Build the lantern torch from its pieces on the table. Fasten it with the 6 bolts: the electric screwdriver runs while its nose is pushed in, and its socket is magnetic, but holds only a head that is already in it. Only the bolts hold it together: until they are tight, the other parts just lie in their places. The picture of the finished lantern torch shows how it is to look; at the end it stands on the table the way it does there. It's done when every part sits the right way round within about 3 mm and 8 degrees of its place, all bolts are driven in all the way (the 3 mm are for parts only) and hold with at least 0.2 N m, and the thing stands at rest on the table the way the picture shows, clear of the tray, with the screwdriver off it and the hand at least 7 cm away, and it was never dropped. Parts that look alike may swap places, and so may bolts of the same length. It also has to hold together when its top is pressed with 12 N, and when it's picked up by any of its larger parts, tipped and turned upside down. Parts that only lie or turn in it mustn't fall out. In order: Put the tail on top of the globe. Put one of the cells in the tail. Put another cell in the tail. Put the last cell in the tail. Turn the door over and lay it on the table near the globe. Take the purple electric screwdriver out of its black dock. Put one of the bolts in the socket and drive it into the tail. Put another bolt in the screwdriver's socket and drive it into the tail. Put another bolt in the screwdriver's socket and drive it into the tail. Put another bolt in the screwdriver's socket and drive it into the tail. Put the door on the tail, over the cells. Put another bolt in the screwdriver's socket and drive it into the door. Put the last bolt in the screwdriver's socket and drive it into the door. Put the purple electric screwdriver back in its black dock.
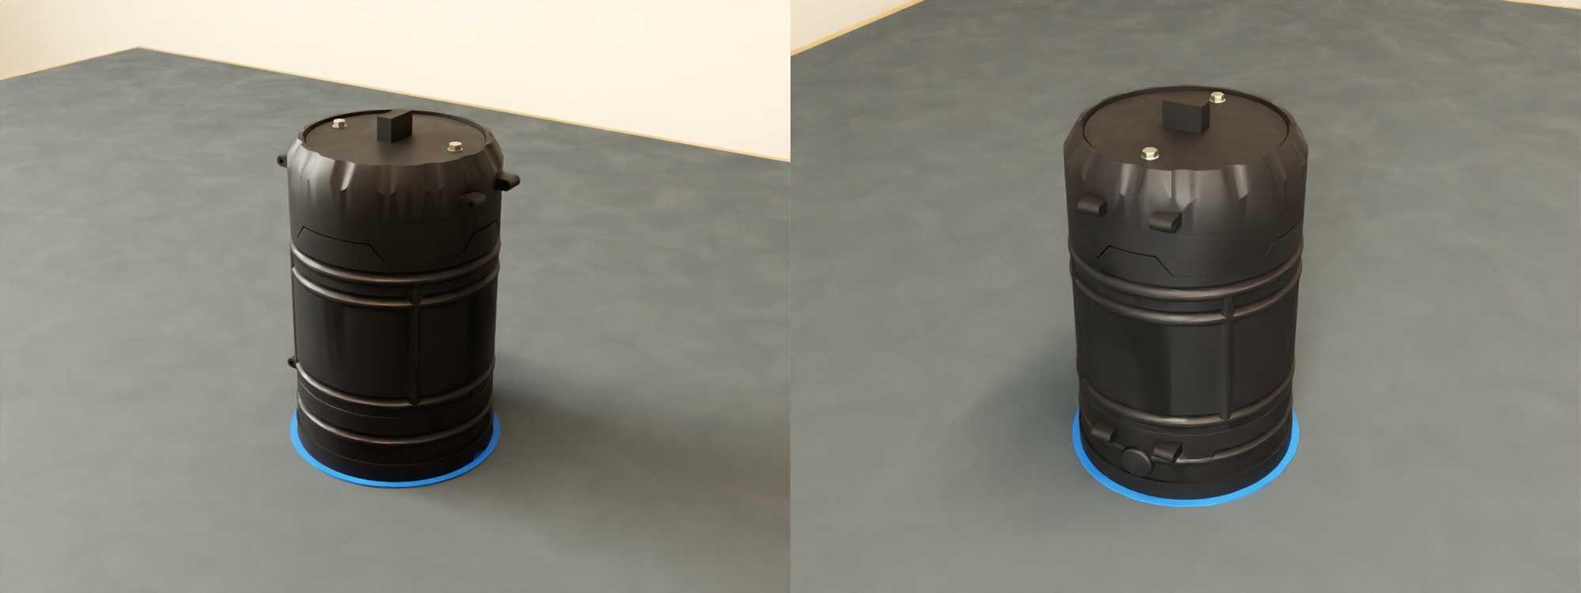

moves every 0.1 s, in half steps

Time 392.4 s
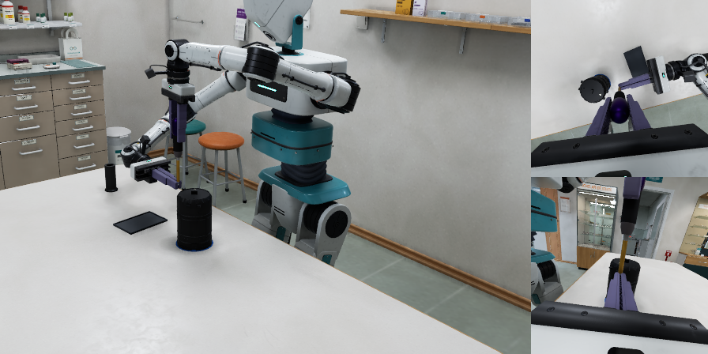C520 R437655659569509429428500430002e427621767 L439617660499600500442499582035e499550615

L500498500
L502498502
L502500502
hold
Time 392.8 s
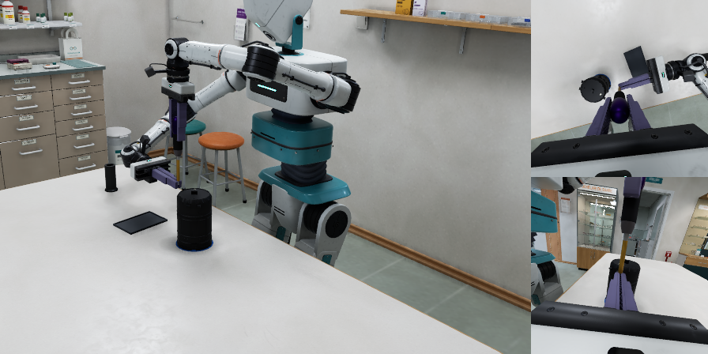C520 R437654659570508429428500430002e427621767 L439616660499600500442499582035e499550615

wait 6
R502498500500500500514
R502498500500500500511
R500498500
hold
